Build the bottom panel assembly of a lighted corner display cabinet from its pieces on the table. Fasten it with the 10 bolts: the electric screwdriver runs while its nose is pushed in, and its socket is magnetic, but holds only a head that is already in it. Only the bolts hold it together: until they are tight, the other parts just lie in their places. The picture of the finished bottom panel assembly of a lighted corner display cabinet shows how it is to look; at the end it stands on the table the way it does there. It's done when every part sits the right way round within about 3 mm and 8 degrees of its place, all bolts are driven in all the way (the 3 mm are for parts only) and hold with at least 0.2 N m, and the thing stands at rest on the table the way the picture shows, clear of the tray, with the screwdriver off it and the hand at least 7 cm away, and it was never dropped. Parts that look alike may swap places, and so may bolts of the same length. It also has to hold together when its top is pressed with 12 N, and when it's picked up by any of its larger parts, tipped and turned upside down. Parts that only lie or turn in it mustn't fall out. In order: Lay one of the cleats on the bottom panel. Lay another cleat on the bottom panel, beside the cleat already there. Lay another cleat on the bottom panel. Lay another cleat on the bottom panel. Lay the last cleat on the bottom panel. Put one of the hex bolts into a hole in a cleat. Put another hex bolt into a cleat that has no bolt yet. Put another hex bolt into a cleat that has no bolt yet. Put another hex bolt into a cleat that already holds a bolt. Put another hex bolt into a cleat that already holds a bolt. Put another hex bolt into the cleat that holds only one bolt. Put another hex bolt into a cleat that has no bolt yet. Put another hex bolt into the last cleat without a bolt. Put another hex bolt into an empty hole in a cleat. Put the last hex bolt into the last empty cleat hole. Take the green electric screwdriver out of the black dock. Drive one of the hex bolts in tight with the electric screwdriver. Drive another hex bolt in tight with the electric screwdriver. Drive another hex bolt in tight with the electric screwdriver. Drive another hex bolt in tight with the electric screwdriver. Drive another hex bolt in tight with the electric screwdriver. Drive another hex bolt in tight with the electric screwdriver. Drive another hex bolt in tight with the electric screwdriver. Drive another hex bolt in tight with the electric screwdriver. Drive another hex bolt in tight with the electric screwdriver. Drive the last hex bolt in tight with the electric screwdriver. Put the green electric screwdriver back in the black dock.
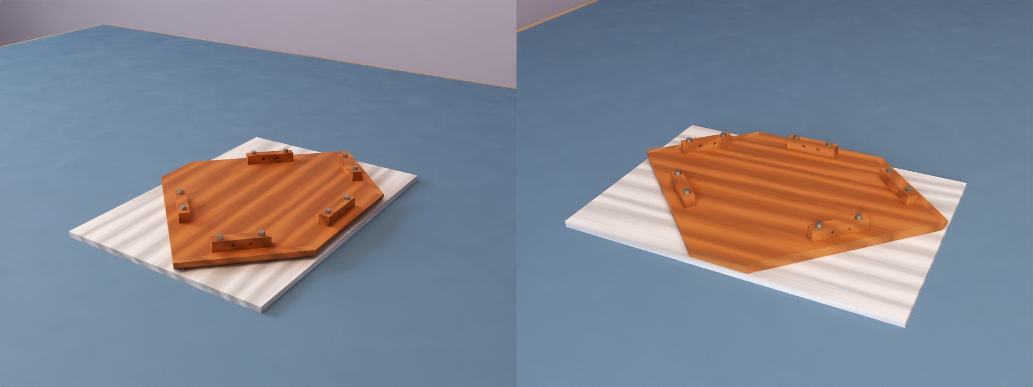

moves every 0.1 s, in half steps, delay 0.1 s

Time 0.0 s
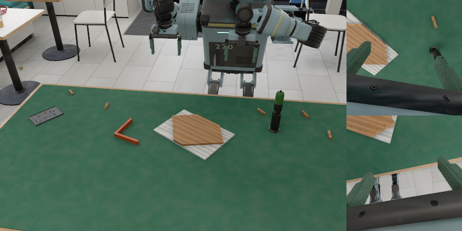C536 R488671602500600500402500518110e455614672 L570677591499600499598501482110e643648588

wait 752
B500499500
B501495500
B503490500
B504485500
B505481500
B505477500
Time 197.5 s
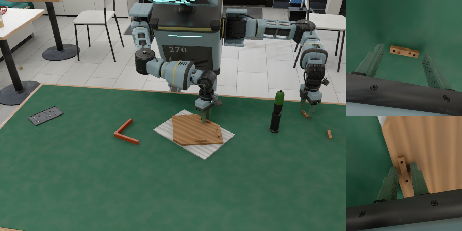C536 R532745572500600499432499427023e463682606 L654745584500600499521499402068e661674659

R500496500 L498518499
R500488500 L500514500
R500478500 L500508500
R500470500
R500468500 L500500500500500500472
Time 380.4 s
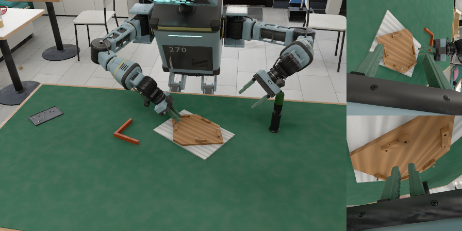C536 R498734562562578493519494598015e412672615 L569695538424561480436433538069e646666618

R401494524501512504500
R403494525501514504500
R403496525501514504500
R401498524501514502500e443490564
R397500521501514502500
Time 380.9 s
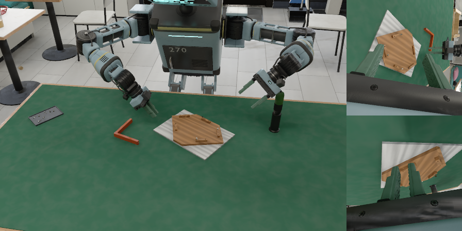C536 R471732569558580485532495594015e392667631 L569695538424561480436433538069e646666618

R397502521501514502500
R399504524501514502500
R399500524499514504500e459496571
R401500524499514504500
R401500524499514502500
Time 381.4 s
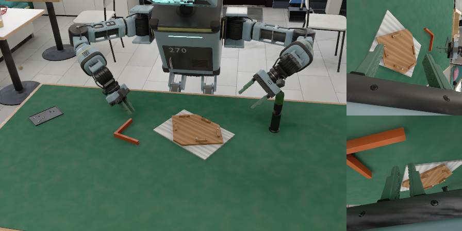C536 R443733576553582477545496589015e378667651 L569696538424562480436433538069e646667617

R401500524500514500500
R400506526500516500500e480502567
R398508525499516502500
R401506524499514502500
R398508525499514502500
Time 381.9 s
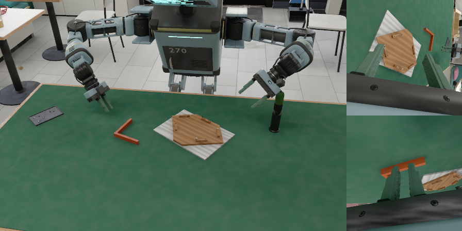C536 R415733583549582469558497582015e372668670 L569695538424561480436433538069e646667617

R398506525498514501500e494502553
R398504525498514499500
R399502524498514499500
R399504524498516499500
R397502523498516499500
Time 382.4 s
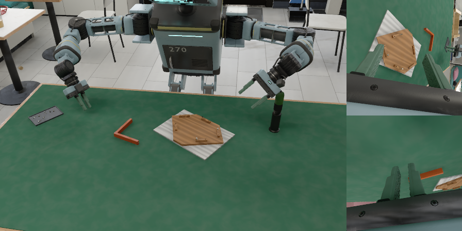C536 R387734589544581461568498573015e370670684 L569695538424561480436433538069e646666618

R397504521498514499500
R399508522498514499500
R402508520498516499500
R402508518496514499500
R402508518496514499500
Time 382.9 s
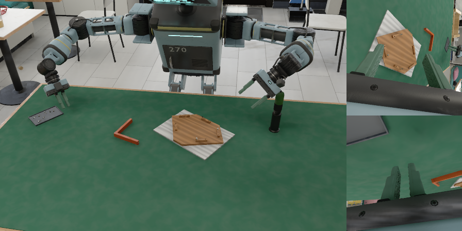C536 R359736595539580453578499563015e370671688 L569695538424561480436433538069e646666618

R401508522496514499500
R405510523496514499500e501504469
R413516524498514499500
R434520518498510499500
R457526512498506499500
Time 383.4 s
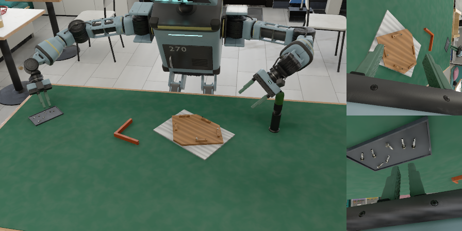C536 R334739602534577446585499553015e370672681 L569695538424561480436433538069e646665618

R475524505
R489520501
R498512499
hold
hold
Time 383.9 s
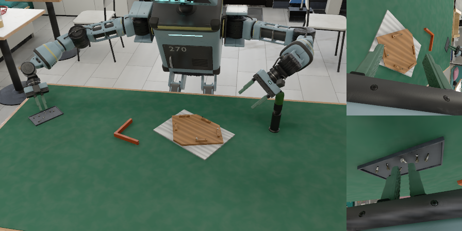C536 R329744603533577445586500551015e372677674 L569695538424561480436433538069e646665618

hold
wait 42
R500502500
R501506498
R501510498e500512500
R500512500
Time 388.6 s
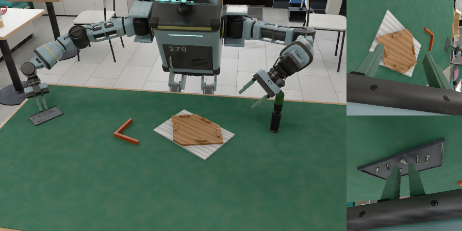C536 R329745602533577445586500551015e372677674 L569695538424561480436433538069e646665618

R499512502
R500506500
hold
R500502500
R500502500500500500485
hold
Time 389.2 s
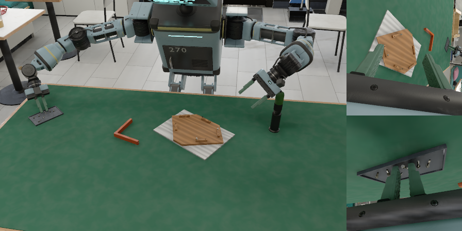C536 R329747603533577445586500551015e372679674 L569695538424561480436433538069e646666617

hold
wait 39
R500500500
R500494500
R502488499e498498512
R509478497499498502500
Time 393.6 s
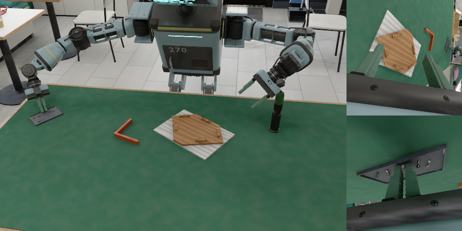C536 R329747603533577445586500551006e372679674 L569695538424561480436433538069e646666617

R523472494496494505500
R546474487495490511500
R567478481492486514500
R583482475488480517500
R594484472488478519500
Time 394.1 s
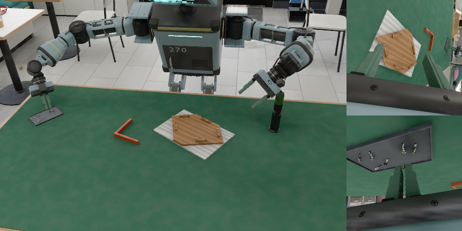C536 R339741600531577444582508557006e370674686 L569695538424561480436433538069e646666617

R597486469487478521500
R598486467487478521500
R598490465489478522500
R598492465489476522500
R598490465489476522500
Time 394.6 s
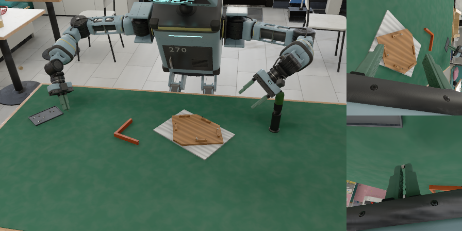C536 R365737591526577442564531570006e370671694 L569695538424561480436433538069e646666617

R598488467489478522500
R600490466489478522500
R600492466491478522500
R598492467491478522500
R598492467491478522500
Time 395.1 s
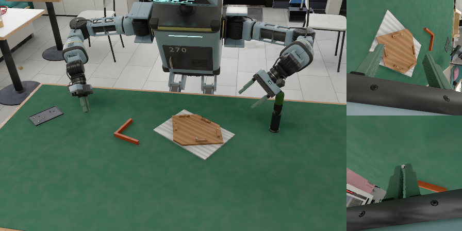C536 R393734582523576440540549578006e370673689 L569695538424561480436433538069e646666617

R597494469491478524500e504506445
R599496470491478524500
R598496467491478524500
R597500469491478524500e515516423
R595496468491478524500
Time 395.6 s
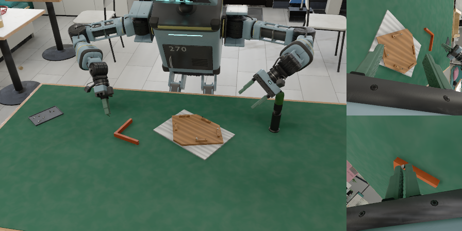C536 R417733574519576438513561578006e372676673 L569695538424562480436433538069e646665618

R595494470492478525500
R595494470493480523500
R595496468493480523500e542512410
R596496467492478525500
R596496467492478525500
